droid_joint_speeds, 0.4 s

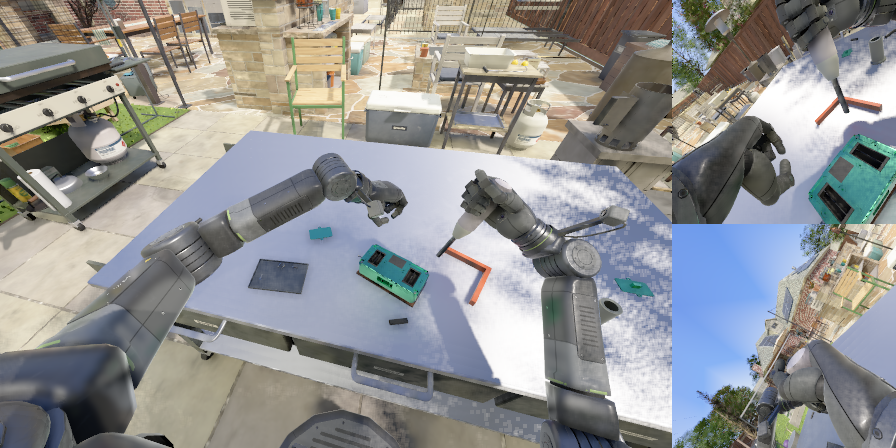R joints 29 16 -1 92 117 -59 27, 513 -123 323, -26 90 36, 97 23 12, 0, tips 37 65 103, 20 35 72, 5 33 72, -9 28 69, -21 28 68. L joints 66 25 -60 90 60 -57 11, 570 -1 157, 10 -19 -98, -69 70 -21, 1, tips 18 -35 106, 19 -59 108, 7 -43 74, -10 -40 66, -22 -39 60. Torso joints 266. Base. Head 14 42. Camera 105 19 598, 68 17 -71, 23 -97 -2

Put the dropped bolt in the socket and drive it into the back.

[0.56, 0.27, -0.15, -0.29, -0.07, -0.25, 0.28, 1.00, 0.000, 0.000, 0.000, 0.000, 0.000, 0.000, 0.000, 0.000, 0.000, 0.000, 0.000, 0.000, 0.000, 0.000, 0.000, 0.02, 0.02, -0.02, 0.27, -0.67, -0.70, 1.15, 0.99, 0.000, 0.000, 0.000, 0.000, 0.000, 0.000, 0.000, 0.000, 0.000, 0.000, 0.000, 0.000, 0.000, 0.000, 0.000, 0.000, 0.000, 0.000, 0.000, 0.00, 0.00]
